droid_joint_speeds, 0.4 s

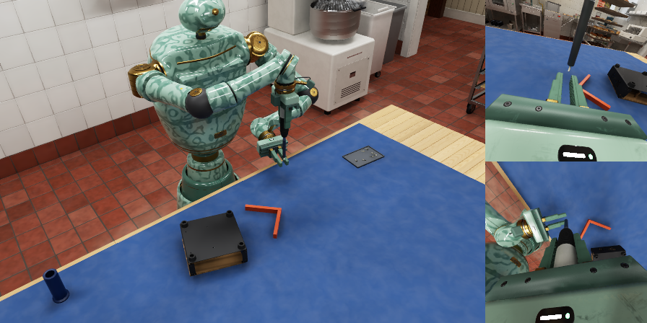R joints 100 -3 -74 76 137 -133 -127, 467 72 305, 0 0 -100, 97 -25 0, 30. L joints 45 38 -91 123 -21 -86 -63, 459 74 130, 96 -25 -16, -26 -97 0, 15. Torso joints 301. Base. Camera 1365 -722 1008, -67 46 -59, 59 81 -5

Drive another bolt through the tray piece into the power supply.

[0.00, 0.15, -0.02, 0.15, 0.03, 0.02, 0.06, 1.00, -0.04, 0.11, -0.01, 0.12, -0.01, -0.02, -0.01, 0.90, 0.000, 0.000, 0.000, 0.000]
